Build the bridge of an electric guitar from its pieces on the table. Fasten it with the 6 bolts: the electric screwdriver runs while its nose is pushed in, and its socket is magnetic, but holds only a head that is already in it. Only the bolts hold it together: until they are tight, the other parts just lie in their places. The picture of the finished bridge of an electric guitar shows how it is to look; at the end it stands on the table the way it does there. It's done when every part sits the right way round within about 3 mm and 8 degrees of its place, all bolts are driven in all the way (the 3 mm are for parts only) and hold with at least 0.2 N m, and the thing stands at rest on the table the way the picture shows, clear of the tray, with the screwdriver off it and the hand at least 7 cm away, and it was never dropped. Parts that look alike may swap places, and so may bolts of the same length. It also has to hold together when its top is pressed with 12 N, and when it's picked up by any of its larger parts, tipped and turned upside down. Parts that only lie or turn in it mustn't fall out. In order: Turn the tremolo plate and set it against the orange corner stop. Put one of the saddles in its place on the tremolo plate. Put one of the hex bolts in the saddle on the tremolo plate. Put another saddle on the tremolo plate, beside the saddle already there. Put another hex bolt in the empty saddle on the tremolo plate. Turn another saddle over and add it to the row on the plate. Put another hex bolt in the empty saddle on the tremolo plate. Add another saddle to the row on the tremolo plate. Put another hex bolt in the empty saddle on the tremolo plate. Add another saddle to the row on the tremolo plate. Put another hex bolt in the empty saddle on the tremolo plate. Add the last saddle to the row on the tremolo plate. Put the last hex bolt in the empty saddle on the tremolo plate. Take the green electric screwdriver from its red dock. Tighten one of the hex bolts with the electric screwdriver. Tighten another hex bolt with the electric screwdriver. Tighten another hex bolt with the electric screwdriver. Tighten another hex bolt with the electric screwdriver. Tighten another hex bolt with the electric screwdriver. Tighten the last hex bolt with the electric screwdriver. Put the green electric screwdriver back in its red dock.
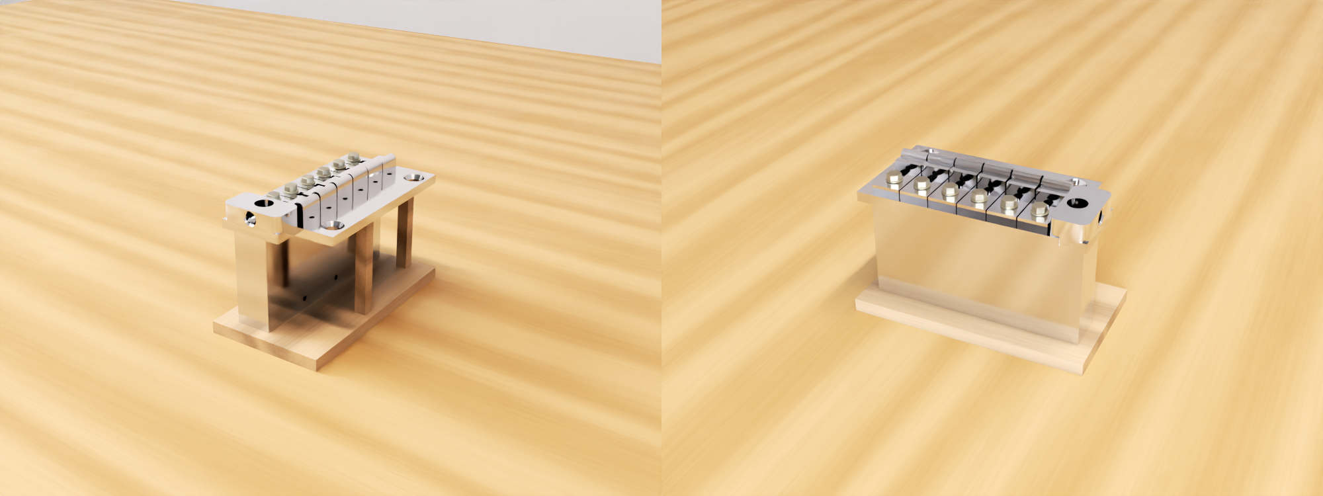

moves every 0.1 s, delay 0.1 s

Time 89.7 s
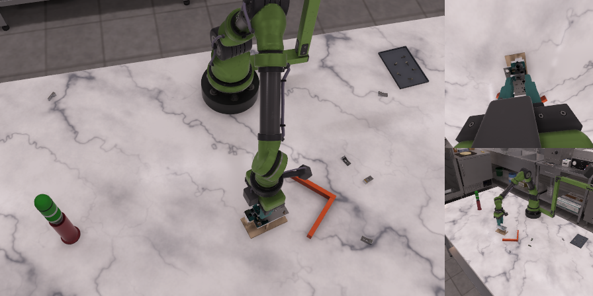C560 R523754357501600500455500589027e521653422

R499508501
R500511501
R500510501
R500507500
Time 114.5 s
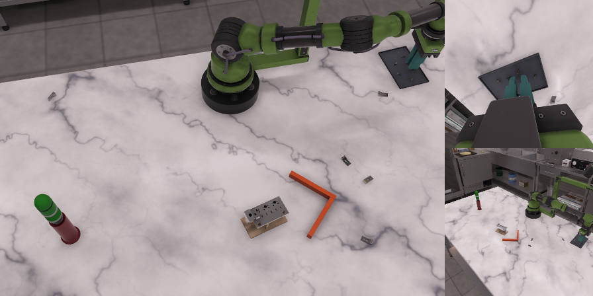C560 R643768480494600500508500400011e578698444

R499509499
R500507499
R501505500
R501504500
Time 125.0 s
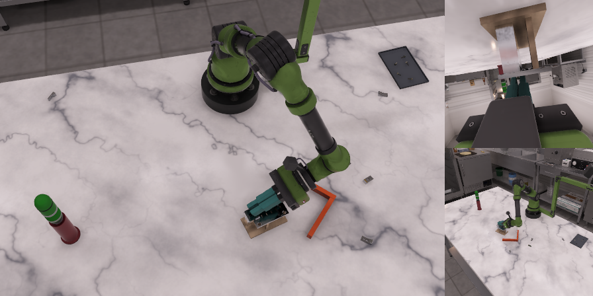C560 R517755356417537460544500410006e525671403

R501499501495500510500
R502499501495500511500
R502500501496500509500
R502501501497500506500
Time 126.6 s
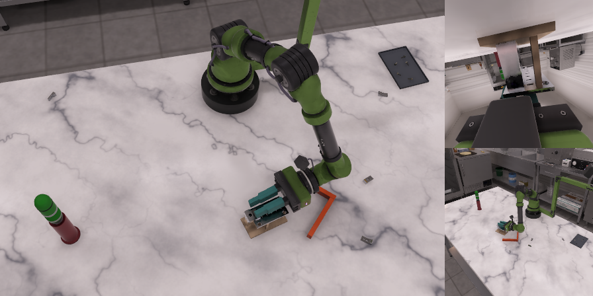C560 R518754357411515457543500410020e536678402

hold
hold
hold
hold
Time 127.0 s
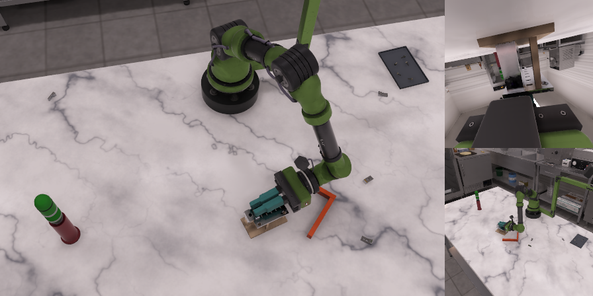C560 R518755357411516457544500410010e536678402

R500499500
R501497500
R503495501
R504493502500500500529e498496502
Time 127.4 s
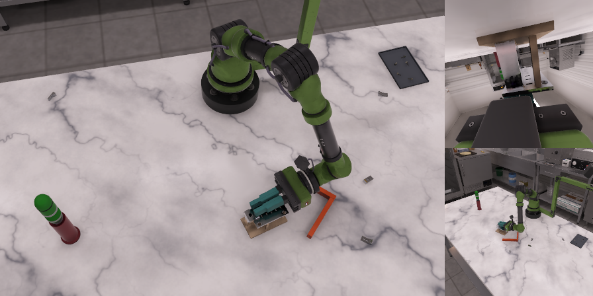C560 R518754357411516457544500410010e536678402

R508493504
R511494506
R515494507
R516494507
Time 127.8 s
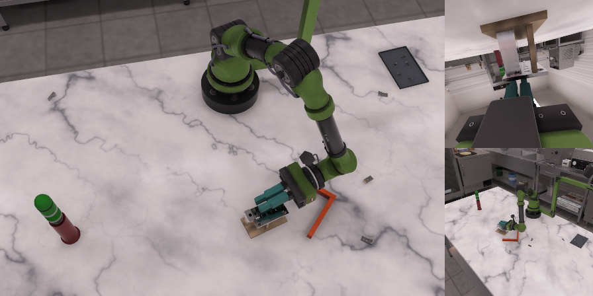C560 R521751358411516457544500410010e537676404

R512496506
R508498504
R504499502
hold
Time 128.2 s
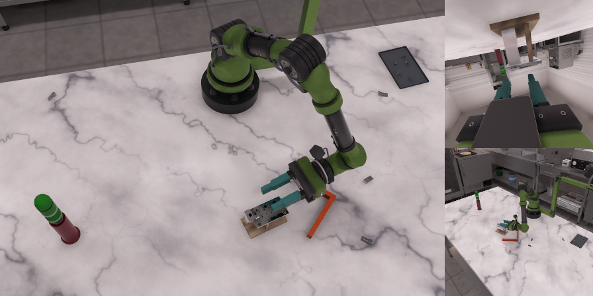C560 R527749361411516457544500410039e540675406

hold
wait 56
R502499499501499499500
R506497498502498496500
R511496497505496491500
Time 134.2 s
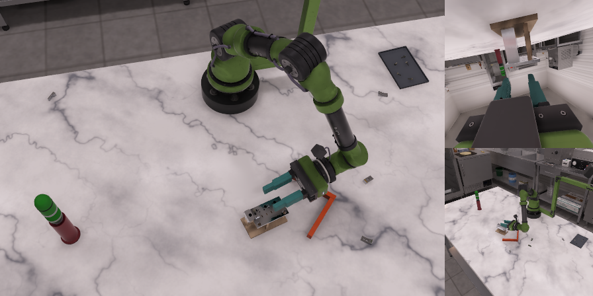C560 R528749361412517456545500411039e540675406

R516496496507494487500
R521496495509492484500e476482504
R526496494512491481500
R529495494514490479500
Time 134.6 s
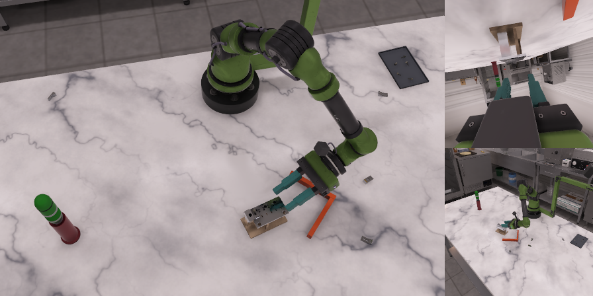C560 R535747359422540451553501415039e533669408

R531495494514490479500
R532497494515490480500
R532499495516489481500e476496497
R531502496516489481500
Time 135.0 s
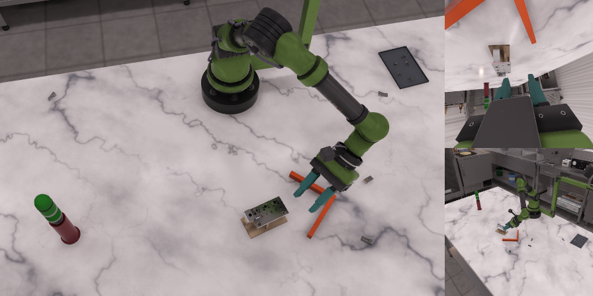C560 R549746357447571454566501425039e522662410

R531505496517490482500
R531507497518490483500
R531509498519489483500
R531512499519489484500
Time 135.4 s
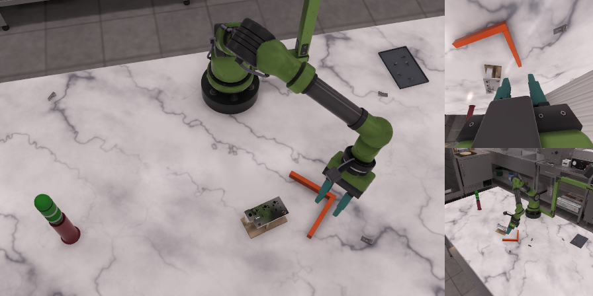C560 R563748356475592470577501436039e514665406

R531514499520490485500e493529475
R530517499521490486500
R529519499521490486500
R530520500521489487500
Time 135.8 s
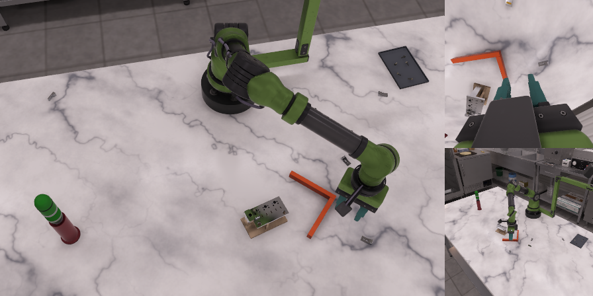C560 R575753355496600495585501447039e512676395

R530522500522489488500
R527522500520490490500
R522519499518492492500
R517514499514494494500
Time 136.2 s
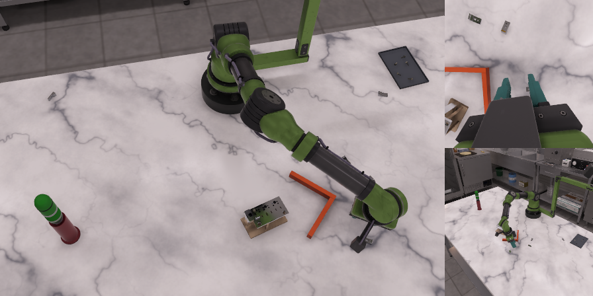C560 R588763356512594531593501463039e521695388

R512510499509496496500
R507506499505497498500
R502503499502499499500
hold
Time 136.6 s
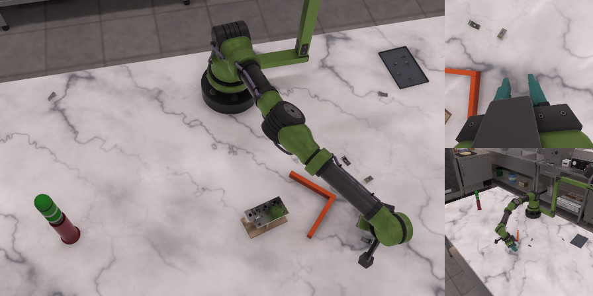C560 R593767356514589544595500468039e533708388

hold
hold
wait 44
R501500501501501499500
R503500503504502498500
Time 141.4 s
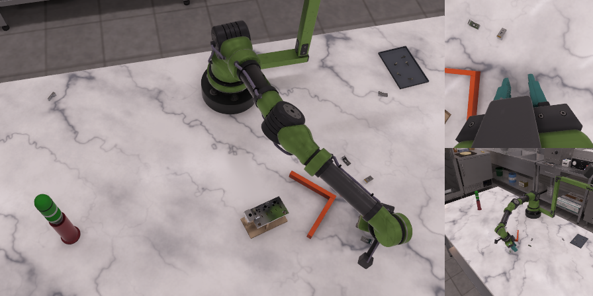C560 R593767355515589544595500468039e533708388

R505501505508504497500
R507501507511506496500
R507501507513507495500
R507500507513507494500
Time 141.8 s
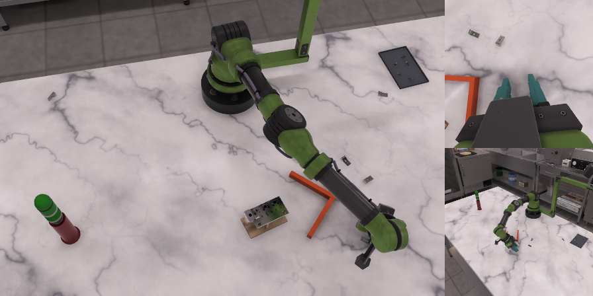C560 R595767357521583552593500463039e534712388

R506500506510506495500
R504500504507504497500
R502501502503502498500
R501501501501501499500
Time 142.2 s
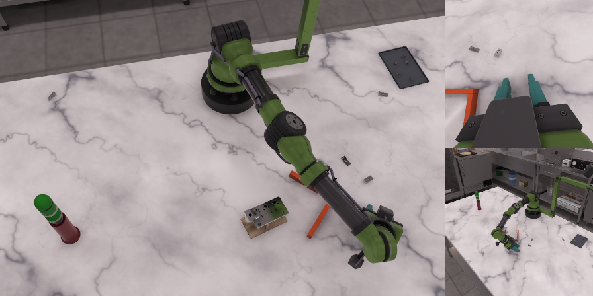C560 R597767360531572562589500455039e536718388

hold
R500500500
hold
hold
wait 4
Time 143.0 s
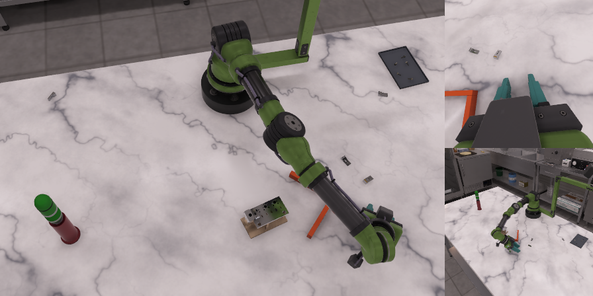C560 R597768360532572562589500454039e535718388

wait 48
R500500499499500501500
R499500498496500502500
R498500495492500504500
R496500492488500506500
R494500490485500508500
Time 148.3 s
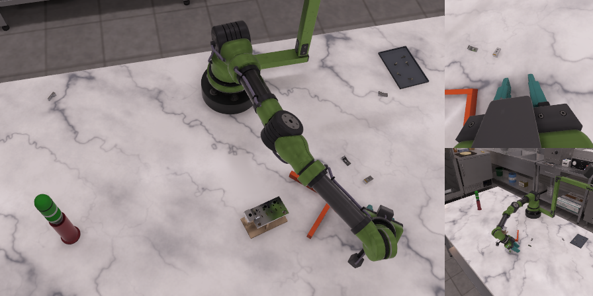C560 R597768359530576557589500454039e533715387

R492501487481500510500e488477499
R492501486479500511500
R492502485479500511500
R492503485480500511500
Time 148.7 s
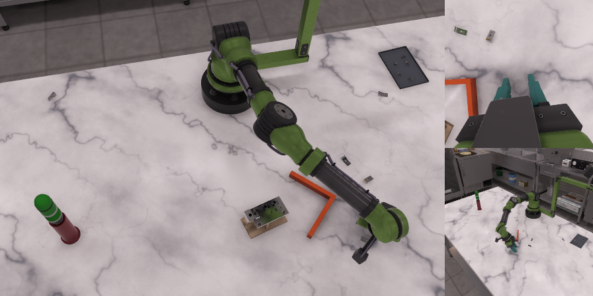C560 R594768354518592534589500454039e528705387

R493505487481500511500
R495506489484500509500
R496506492488500506500
R497506495493500503500
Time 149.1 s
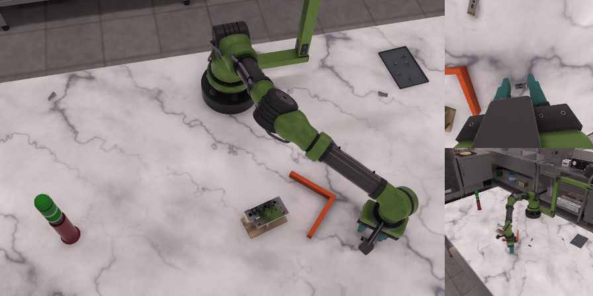C560 R591770348503600507589501454039e528697389

R499507498497500502500
R500507499499500501500
R500504500
R499502500500500500461
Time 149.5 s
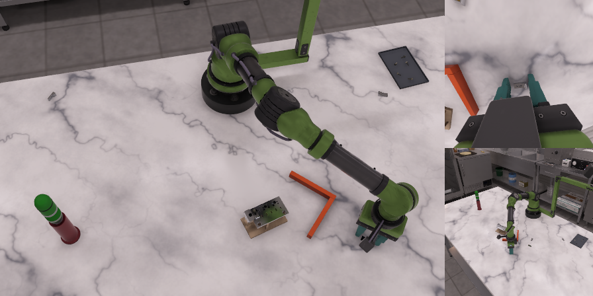C560 R590773347500600501589500454039e529696389

hold
hold
hold
hold
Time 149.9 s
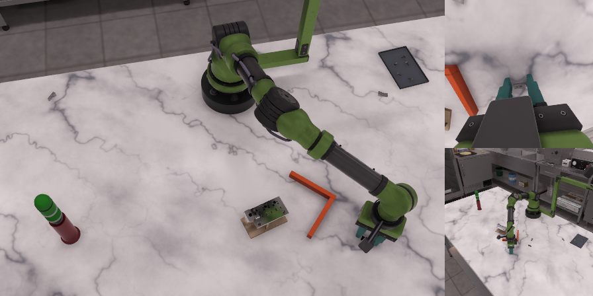C560 R590774347500600500589500454027e528697389

hold
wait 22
Re505493504
Re510488508
Re512487509
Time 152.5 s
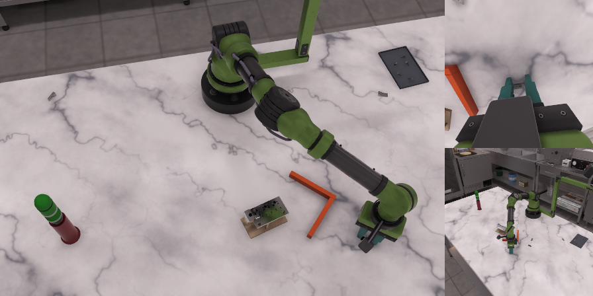C560 R590774347500600501589500454027e529695390

Re512489509
Re512490509
Re513491510
Re513492510
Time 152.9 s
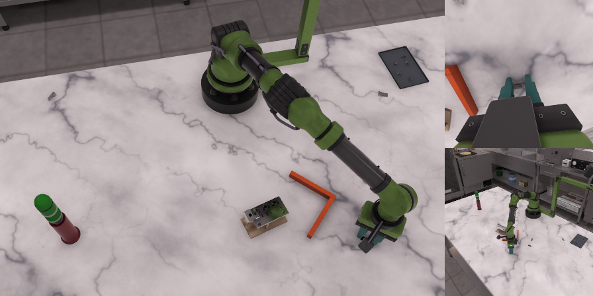C560 R590774347500600500589500454027e534690394

Re512493509
hold
hold
hold
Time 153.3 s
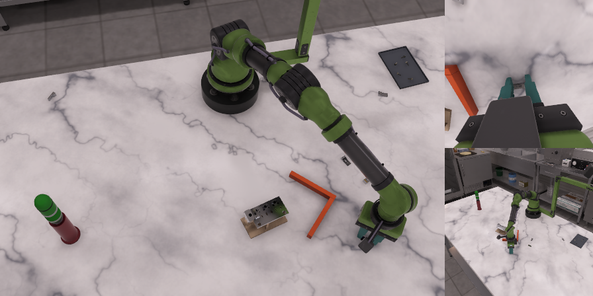C560 R590774347500600500589500454027e539688397

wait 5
R500499500
R500496500
R500492500
R498487500500501500500
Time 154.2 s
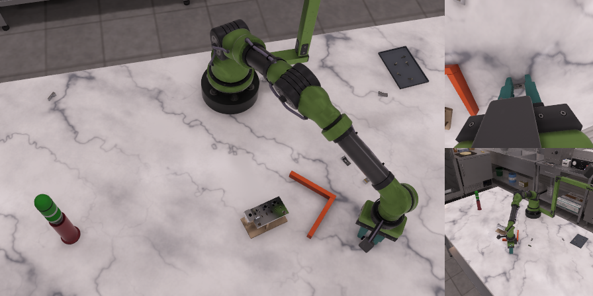C560 R590772347500600500589500454027e539687397

R493483502500502500500
R484480504500504500500
R473479506500507500500
R461481507501511500500
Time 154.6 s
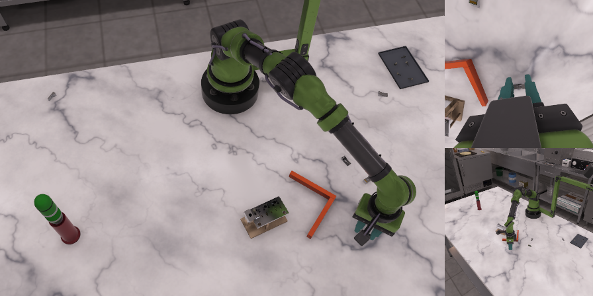C560 R585765348500600500587500450027e535681399

R453484508501513500500
R448485510500514500500
R446487511500515500500
R446490510501516501500
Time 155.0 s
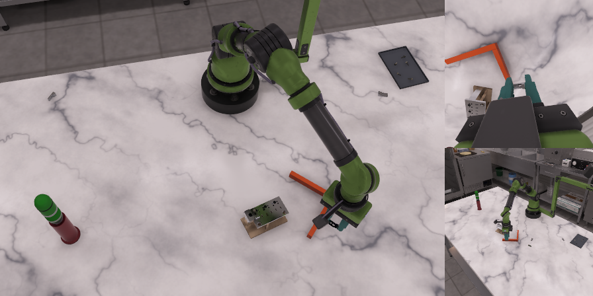C560 R565758351501600500575499434027e522667405

R446493510501516501500
R445495510501515500500
R447496509500515500500
R453496509500513501500
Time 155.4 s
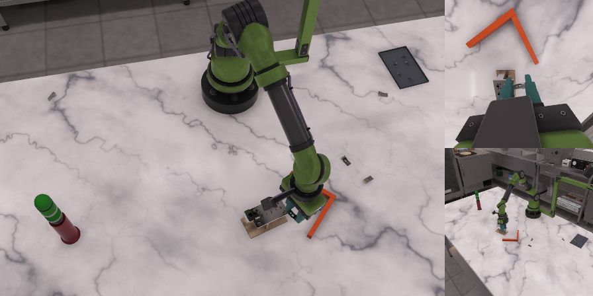C560 R541755355501600500557500418027e511658413

R462497509501510501500
R475498507501507500500
R486500504500505500500
R494500502
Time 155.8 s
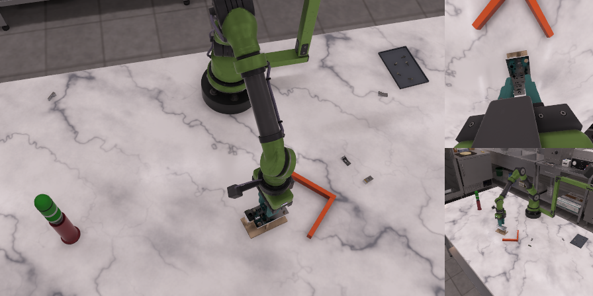C560 R527754358501600501545500411027e505653419

hold
R500500500
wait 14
R500502500
R500504500
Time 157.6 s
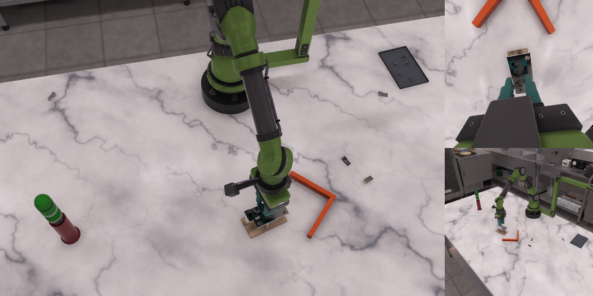C560 R526754359500600500544500410027e505653420

R500507500
R500510501
R500510501
R500507500
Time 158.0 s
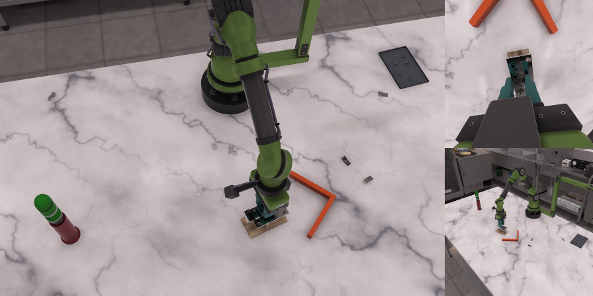C560 R526757359500600500544500410027e505654418

R500504500
R499503500
R499502499
R498500499
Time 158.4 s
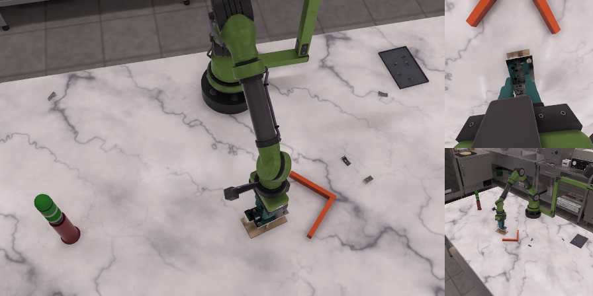C560 R526759359500600500544500410027e505655417

R498500499
hold
hold
hold
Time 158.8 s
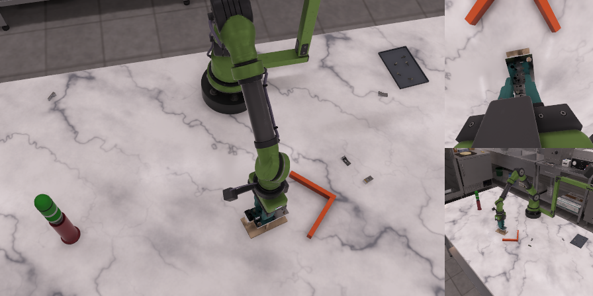C560 R525759358500600500544500410027e504655417

hold
hold
hold
hold
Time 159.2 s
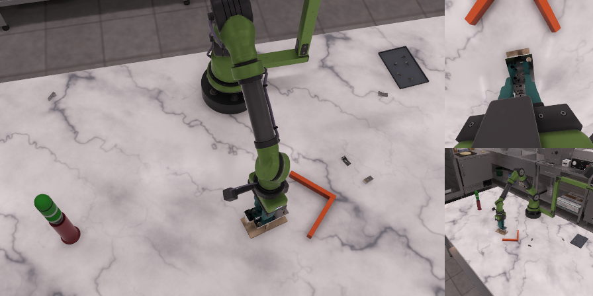C560 R525759358500600500544500410027e504655417

R500500500500500500515
R500500500500500500506
hold
hold
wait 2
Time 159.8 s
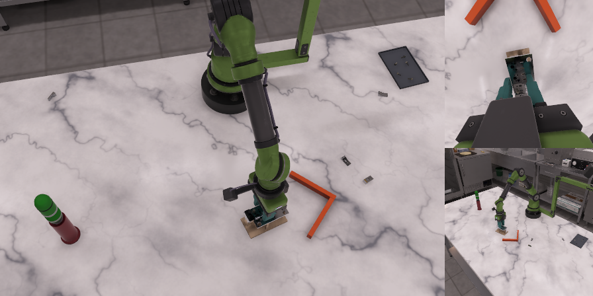C560 R525759358500600500544500410033e504655417

R500499500
R500497500
R499494500
R498490499
R495488498
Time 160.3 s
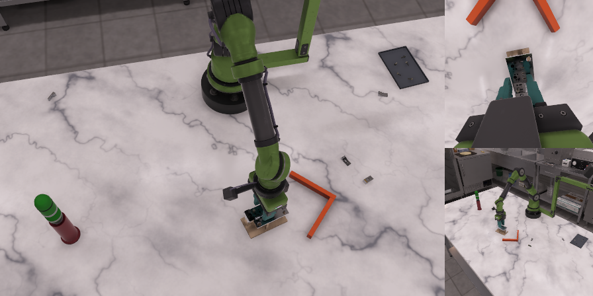C560 R525758358500600500544500410033e504654418

R492489496
R490492495
R492495496
R495497498
